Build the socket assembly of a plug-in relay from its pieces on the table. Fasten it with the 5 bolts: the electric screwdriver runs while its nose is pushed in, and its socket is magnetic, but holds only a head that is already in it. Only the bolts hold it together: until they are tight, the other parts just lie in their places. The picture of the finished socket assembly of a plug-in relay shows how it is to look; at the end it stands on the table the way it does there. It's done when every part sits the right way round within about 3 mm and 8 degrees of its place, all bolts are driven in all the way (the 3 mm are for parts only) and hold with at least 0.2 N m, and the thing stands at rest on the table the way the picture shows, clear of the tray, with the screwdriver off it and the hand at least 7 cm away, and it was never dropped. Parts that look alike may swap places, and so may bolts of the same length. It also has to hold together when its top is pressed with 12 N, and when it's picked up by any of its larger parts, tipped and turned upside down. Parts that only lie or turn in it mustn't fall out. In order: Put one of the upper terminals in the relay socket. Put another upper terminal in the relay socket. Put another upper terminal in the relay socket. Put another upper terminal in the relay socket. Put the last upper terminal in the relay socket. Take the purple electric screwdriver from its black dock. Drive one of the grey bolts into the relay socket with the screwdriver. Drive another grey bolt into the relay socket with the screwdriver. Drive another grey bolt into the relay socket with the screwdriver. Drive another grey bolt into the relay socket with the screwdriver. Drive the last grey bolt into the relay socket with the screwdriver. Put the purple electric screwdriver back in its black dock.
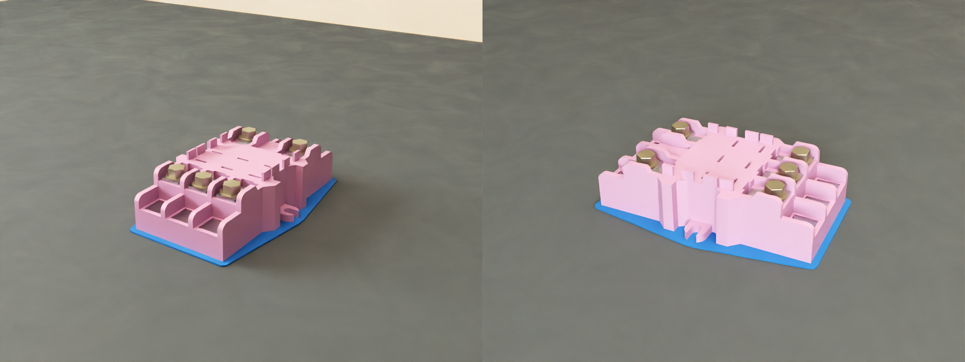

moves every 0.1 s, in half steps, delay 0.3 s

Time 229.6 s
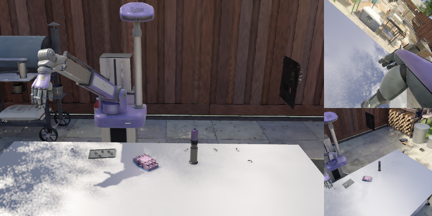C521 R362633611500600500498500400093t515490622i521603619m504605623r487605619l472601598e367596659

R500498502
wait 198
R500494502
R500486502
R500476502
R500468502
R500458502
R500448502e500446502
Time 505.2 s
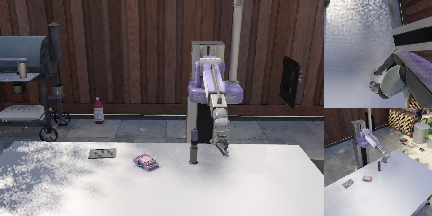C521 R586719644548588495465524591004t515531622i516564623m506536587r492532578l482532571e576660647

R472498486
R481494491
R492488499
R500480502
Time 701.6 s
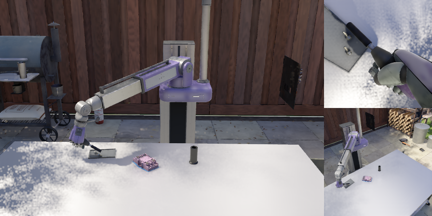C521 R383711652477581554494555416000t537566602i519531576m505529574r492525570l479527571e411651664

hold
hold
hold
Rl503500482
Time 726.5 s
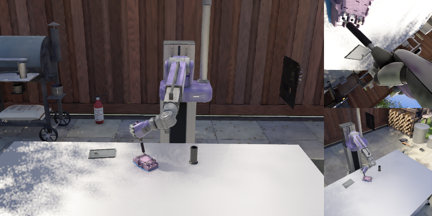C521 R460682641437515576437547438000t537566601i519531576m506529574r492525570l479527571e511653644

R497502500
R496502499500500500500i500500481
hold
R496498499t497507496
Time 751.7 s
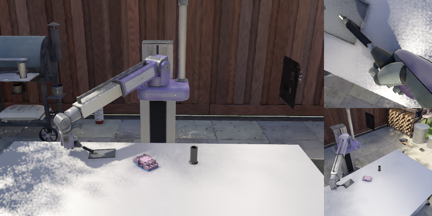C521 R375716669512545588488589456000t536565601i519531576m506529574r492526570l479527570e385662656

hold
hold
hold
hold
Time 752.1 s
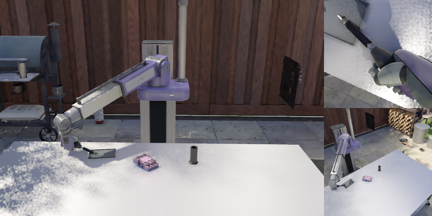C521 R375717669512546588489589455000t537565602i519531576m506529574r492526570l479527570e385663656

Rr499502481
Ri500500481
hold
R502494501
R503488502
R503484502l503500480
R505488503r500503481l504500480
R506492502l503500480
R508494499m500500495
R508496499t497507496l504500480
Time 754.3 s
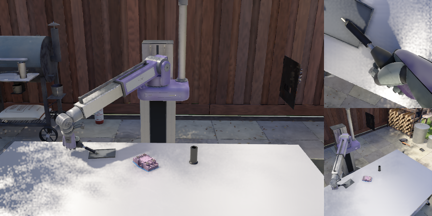C521 R378716669512545588488589456000t536565602i519531576m505529574r492526570l479527570e388662656

R504500501
R504500501
R504500501
R504498501r499502481
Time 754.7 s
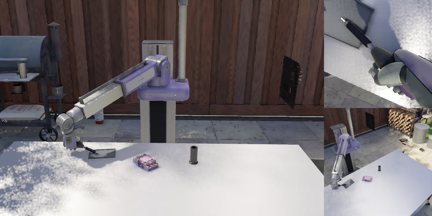C521 R379716669512545588488589456000t536565602i519531576m505529574r492525570l479527570e388662656

R504498501
R504496501
R504496501i500500481
R504494501m501499496
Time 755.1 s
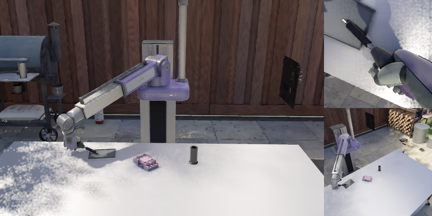C521 R379716669512546588489589456000t536565602i519531576m505529574r492525570l479527570e389663656

R503494502
R503494502r500503481
R504496501
R504494498t498507496
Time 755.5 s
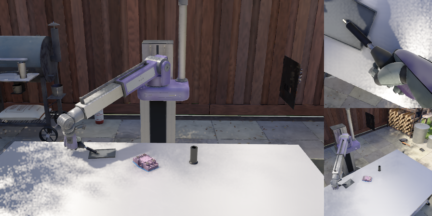C521 R380716668512546588488589456000t536565602i519531576m506529574r491525570l479527570e389663656

R504494498
R504492501m500499496
R506488502
R507484505r501503481
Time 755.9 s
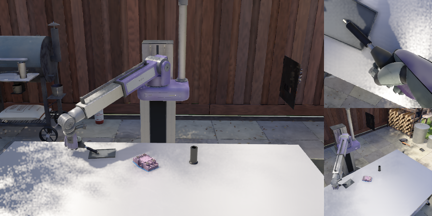C521 R381716668512545588488589456000t536565602i519531576m506529574r491525570l479527570e390662656

R509480511
R512480518
R513480519m500500495
R510484514
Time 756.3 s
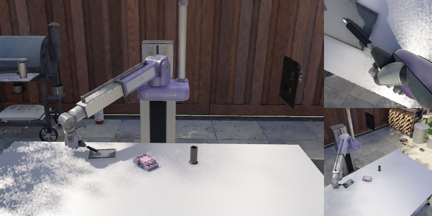C521 R382714668512546588488589456000t537565602i519531576m506529574r492525570l479527570e391661656

R507490507
hold
Ri501500481r500503481
hold
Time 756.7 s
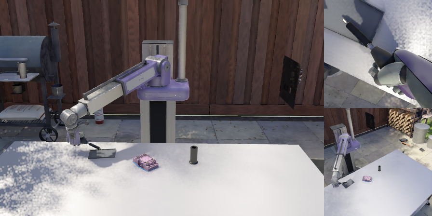C521 R384711672512546588488589456000t537565602i519531576m506529574r492526570l479527570e393658659

Rt497507495m499499496l503500480
hold
hold
hold
Rr499502481
Rm501500495
Ri500500481
Rt498507497l504500480
hold
hold
Rr500503481
hold
hold
hold
hold
Rr501503481
Rt497508495
Rm500499496
hold
hold
hold
Rr500503481
Rt497508495
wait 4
Rr499502481
hold
hold
Ri501500481
hold
hold
Rt497507494m500500495r500503481
hold
hold
hold
Rt498506497
hold
R502494501497502500500r501503481
R503490500497504500500t498506497i500500481
R511484495494510501500
R525476489492522501500
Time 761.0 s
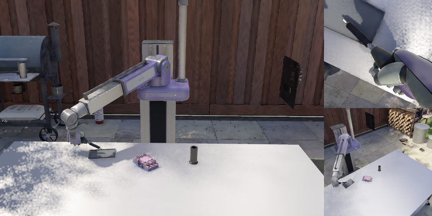C521 R384711672512545588488589456000t536566601i519531576m505529574r492525570l479527570e393658659

R544472483489536502500
R559472476488548503500
R565472471488556503500r500503481l503500480
R568470470487560501500m501499496
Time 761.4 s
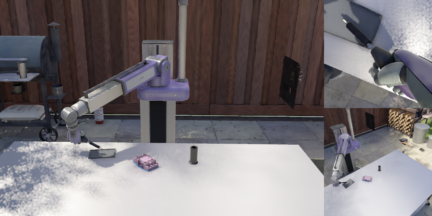C521 R387708671518548586484588454000t537566601i519531576m505529574r492526570l479527570e394655660

R565470471490560497500
R565470471492562494500
R565472471496562492500
R567474475497562490500
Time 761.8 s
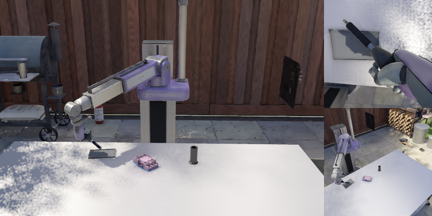C521 R400703664546555570466584457000t537566601i519531576m506529574r492526570l479527570e399649663

R571476477501560488500t497506497r499502481l504500480
R572474475502560487500
R574474472506560485500m500499495
R574476472508560481500
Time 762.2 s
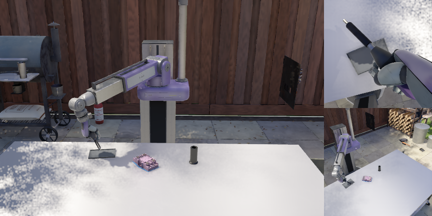C521 R414698657573554543454584472000t537566601i519531576m506529574r492525570l479527570e404644667

R573480474512558479500
R575478475514556478500
R574476472516554477500r500503481
R573476471519554474500m500500495
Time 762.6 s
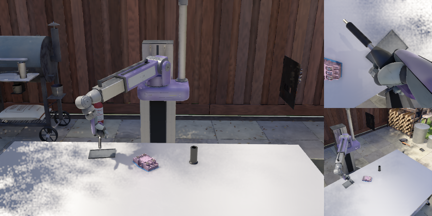C521 R430693651589544511456590495000t536565602i519531576m506529574r491525570l479527570e412643670

R574476469521554474500i501500481
R577474469524552470500
R578472467527548470500
R578472467529546469500r501503481
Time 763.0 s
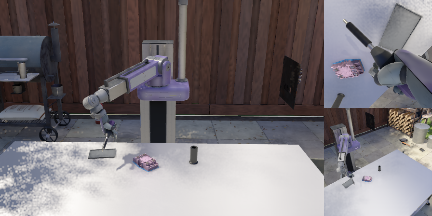C521 R445689644593530480474594520000t536565602i519531576m506529574r491525570l479527570e420643673

R579474465532546466500
R577476469533544464500
R577478469537540462500
R577474472540538462500
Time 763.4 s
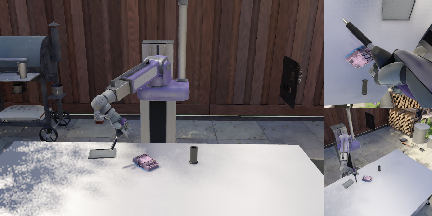C521 R460683636586518452504591542000t536565602i519531576m506529574r492525570l479527570e430644672

R570476474538534464500t498507496i500500481
R562480478536528467500r500503481
R550492482529522474500m499499496
R533506489518514481500
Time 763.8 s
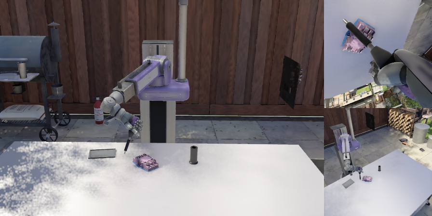C521 R475679628573512433539573556000t536565602i519531576m506529574r492525570l479527570e440645671

R516516494510508490500
R504518501
R500512503r499503481l503500481
Rm501500496
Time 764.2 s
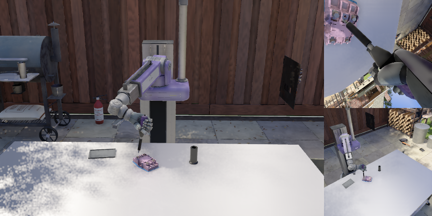C521 R486677624564514424561551561000t537565602i519531576m505529574r492525570l479527570e447648669

R499500502502500501500
hold
hold
hold
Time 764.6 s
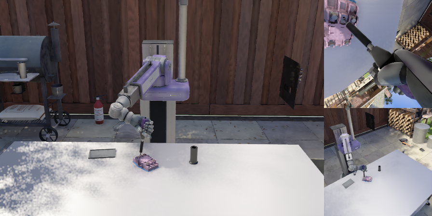C521 R486680624563514424563549561000t537565602i519531576m505529574r491525570l479527570e448651669

hold
R500498503502500501500
Rr500503481
hold
hold
hold
hold
Rl504500480
Rt497507496
hold
hold
hold
hold
Ri501500481
Rr501503482
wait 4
Ri500500481r500503481l503500481
Rm499499496
hold
R499502502r499503482
R499508502
R500508500
R500504500m501499496
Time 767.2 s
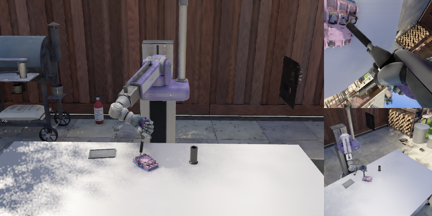C521 R486680624563514424563548561000t536565602i519531576m505529574r492525570l479527570e448651669

R500502503
R502500504
R502498504l504500481
R502498504502500501500
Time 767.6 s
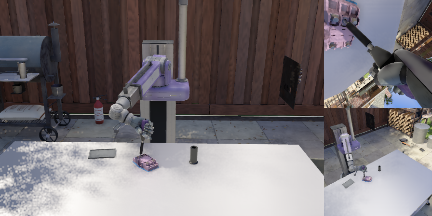C521 R486682624563514424563548561000t536565602i519531576m505529574r491525570l479527570e448653669

Rt498507495m500500495
R502498501
R502500501r500503481
R503500502
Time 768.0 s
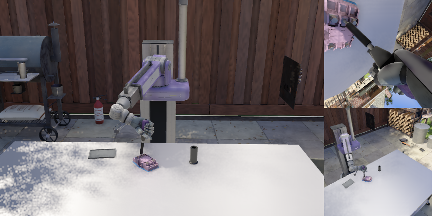C521 R487683624563514424563548561000t536565602i519531576m506529574r491525570l479527570e448653669

hold
hold
Rm500500496
Rt497506497
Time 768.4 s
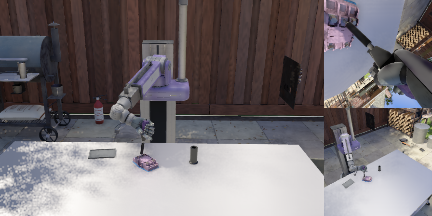C521 R487683624563515424563548561000t537566601i519531576m506529574r492525570l480527570e449653669

hold
hold
hold
hold
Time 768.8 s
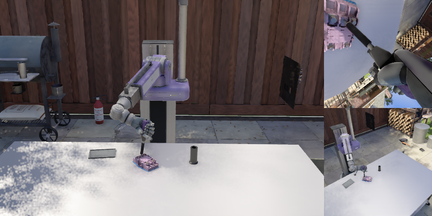C521 R487683624563515424563548561000t537565601i519531576m505529574r492525570l480527570e449653669

hold
Rl503500481
R494498498505500496500
R487500493509498491500
R481500489511498488500
R479500488513500485500t498507496r501503482
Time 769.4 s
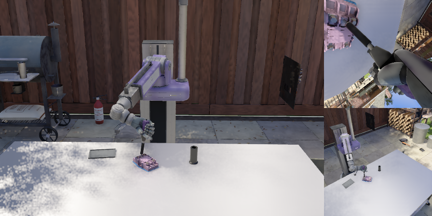C521 R487683624563515424563548561000t536565602i519531576m505529574r492525570l479527570e449653669

R478498486513500485500i501500481
R479500488513500485500m500499496
R487502491510500490500
hold
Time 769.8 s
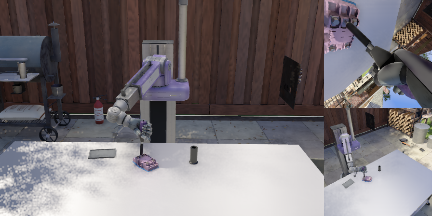C521 R484683622565514425566539565000t536565602i519531576m505529574r492525570l479527570e444656665

R498500499r500503481
Rl504500481
Ri500500481
hold
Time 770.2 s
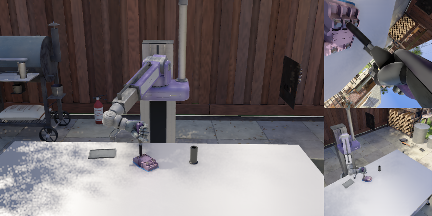C521 R482684620566514426568530567000t537565602i519531576m505529574r492526570l479527570e440659661

Rr499503481
hold
Rt497507496
hold
Rl503500481
hold
R499498502
R500502500
R498504499
R501506498m501500496
hold
R502502501
R500502503
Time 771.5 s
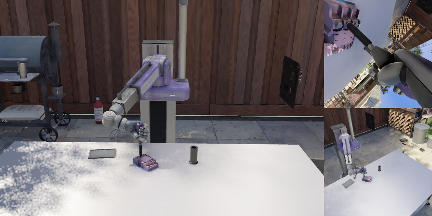C521 R481685620566515426568529567000t537565602i519531576m505529574r491525570l479527570e440659661

R500504503r500503482l504500481
R498504503m500500496
hold
R497504500
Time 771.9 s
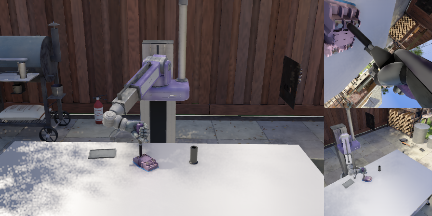C521 R482685620566515426568530567000t537565602i519531576m506529574r491525570l479527570e441659661

R497504498
hold
R500504497
R501504498r501503482
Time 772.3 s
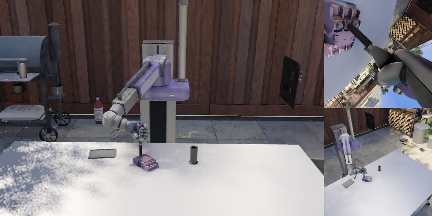C521 R482685620566515426568530567000t537565602i519531576m506529574r492525570l479527570e440659661

hold
R502502501m499499496
R499504502
R499504502
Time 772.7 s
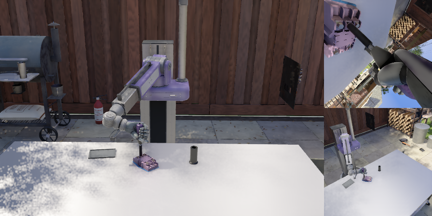C521 R482686620566515426568529567000t537565602i519531576m506529574r492525570l479527570e440660660

hold
Rr500503481
R500504500
Rm501500496
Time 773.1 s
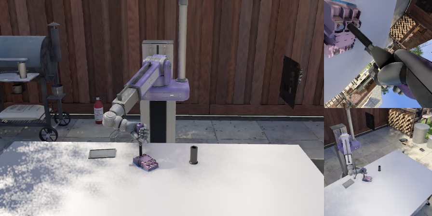C521 R482686620566515426568529567000t537565602i519531576m505529574r492526570l479527570e440660661

R500504500
Rl503500481
R499504502
Rr499503482
